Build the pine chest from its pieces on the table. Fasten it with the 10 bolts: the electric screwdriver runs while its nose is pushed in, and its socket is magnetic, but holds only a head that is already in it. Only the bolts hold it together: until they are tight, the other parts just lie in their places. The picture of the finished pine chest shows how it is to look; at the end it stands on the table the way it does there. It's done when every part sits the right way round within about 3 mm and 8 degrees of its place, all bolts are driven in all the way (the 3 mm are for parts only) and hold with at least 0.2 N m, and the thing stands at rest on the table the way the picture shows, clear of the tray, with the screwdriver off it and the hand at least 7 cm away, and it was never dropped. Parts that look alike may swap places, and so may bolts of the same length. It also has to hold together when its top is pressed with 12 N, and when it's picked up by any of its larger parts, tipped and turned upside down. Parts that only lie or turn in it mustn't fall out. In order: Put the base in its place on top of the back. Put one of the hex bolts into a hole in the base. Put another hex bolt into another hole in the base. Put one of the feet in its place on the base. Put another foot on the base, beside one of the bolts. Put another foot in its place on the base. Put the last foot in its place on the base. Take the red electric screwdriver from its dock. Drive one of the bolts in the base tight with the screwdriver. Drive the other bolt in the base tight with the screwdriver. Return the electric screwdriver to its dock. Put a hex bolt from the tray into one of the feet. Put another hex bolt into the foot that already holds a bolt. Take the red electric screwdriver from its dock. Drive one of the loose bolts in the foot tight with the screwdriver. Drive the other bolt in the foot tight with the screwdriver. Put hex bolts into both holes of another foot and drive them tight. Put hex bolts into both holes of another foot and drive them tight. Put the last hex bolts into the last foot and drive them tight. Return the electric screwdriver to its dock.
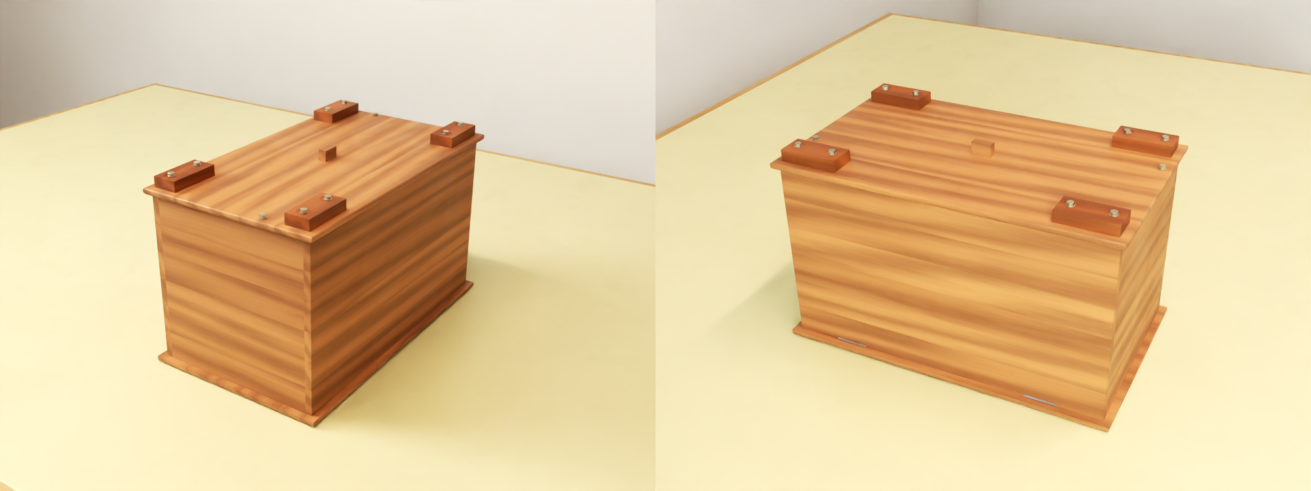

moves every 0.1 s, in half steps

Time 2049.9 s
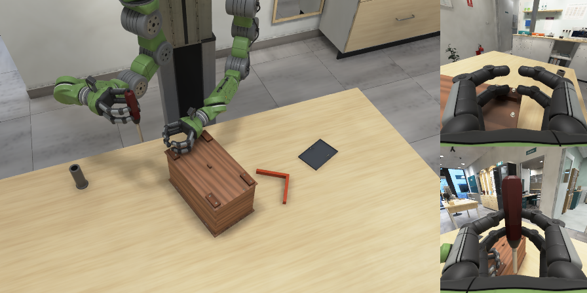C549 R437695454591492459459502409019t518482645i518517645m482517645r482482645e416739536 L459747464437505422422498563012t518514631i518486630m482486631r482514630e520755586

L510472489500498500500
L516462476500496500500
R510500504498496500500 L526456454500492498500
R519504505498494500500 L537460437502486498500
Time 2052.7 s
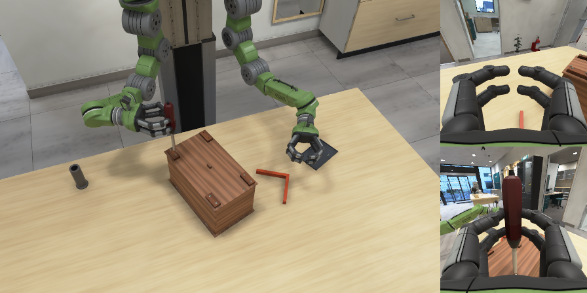C549 R462711459599494485485501401019t518482645i518517645m482517645r482482645e423744537 L578748451490516402401499510012t518514631i518486630m482486631r482514630e539750572

Rr500535481 L589516553502486498500
L584516554502484498500
L582520554504484499500
L580528554504482501500
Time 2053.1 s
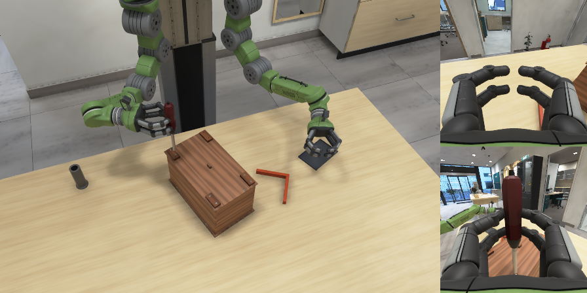C549 R462711459599494485485501401019t518482645i518517645m482517645r482482645e423744537 L594751460499518402400500501012t518514631i518486630m482486631r482514630e542751576

L582532554504480501500
L584534554504478501500
L584532554504476499500
L580532556506472499500
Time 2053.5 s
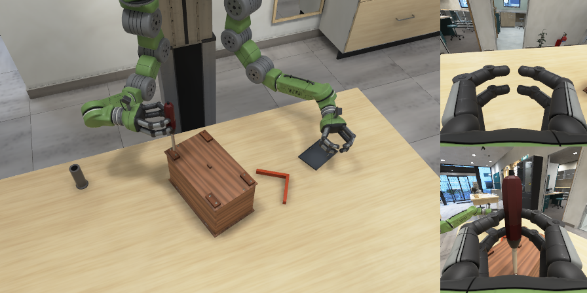C549 R462711459599494485485501401019t518482645i518517645m482517645r482482645e423744537 L615759472515521403401500485012t518514631i518486630m482486631r482514630e544752578

L567532551506472501500
L551528545504472501500
L533522536504478501500
L514512525502486498500
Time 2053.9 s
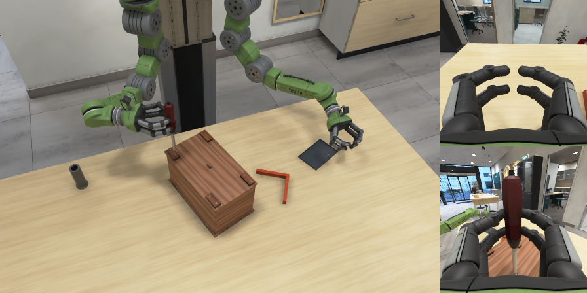C549 R463711459599494485485501401019t518482645i518517645m482517645r482482645e423744537 L627765481532525408405500468012t518514631i518486630m482486631r482514630e543753581

L504504515
L499500506500496500500
hold
hold
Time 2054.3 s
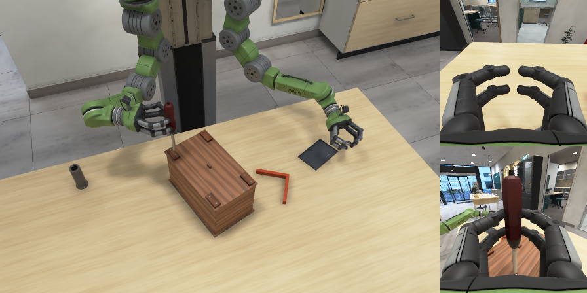C549 R462711459599494485485501401019t518482645i518517645m482517645r482482645e423744537 L627766483535525410407501464012t518514631i518486630m482486631r482514630e542753582

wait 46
Ri500467483
hold
hold
Rm500466482
hold
hold
hold
hold
R498502500500500498500i500466482r500534482
R498508498501500496500
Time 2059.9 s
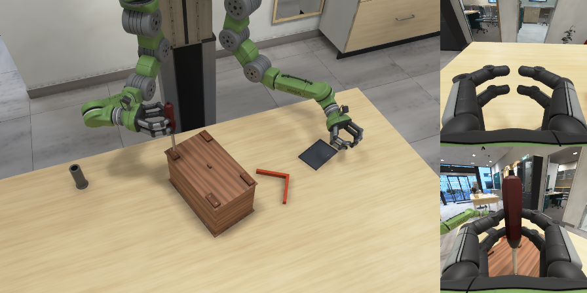C549 R462711459599493485485501401019t518482645i518517645m482517645r482482645e423744537 L627766483535525410407501464012t518514631i518486630m482486631r482514630e542753582

R498512498
R498512500
R500512502
R499512504
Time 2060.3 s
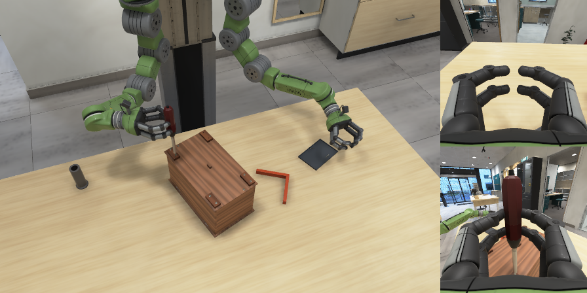C549 R462714458599492485485501401019t518482645i518517645m482517645r482482645e424745537 L627766483535525410407501464012t518514631i518486630m482486631r482514630e542753582

R499508504
hold
R500500502
hold
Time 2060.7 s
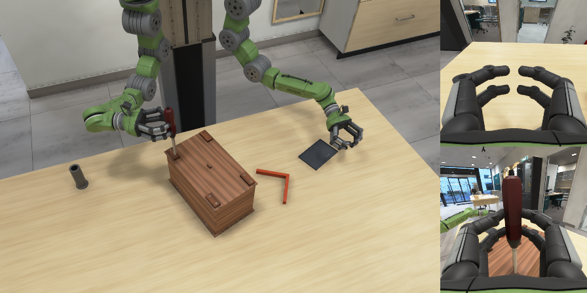C549 R462716458599492485485501401019t518482645i518517645m482517645r482482645e424745538 L627766483535525410407501464012t518514631i518486630m482486631r482514630e542753582

hold
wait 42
R500500502
R500502502
hold
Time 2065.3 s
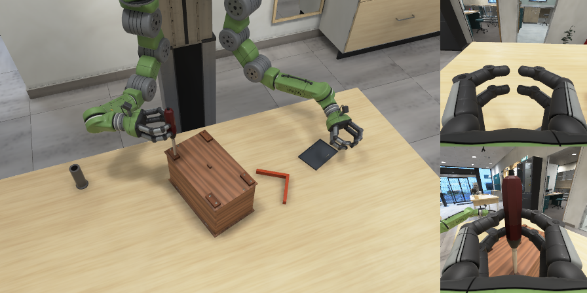C549 R462716458599492485485501401019t518482645i518517645m482517645r482482645e424745538 L627766483535525410407501464012t518514631i518486630m482486631r482514630e542753582

R497500504
R497500504
hold
R500500502
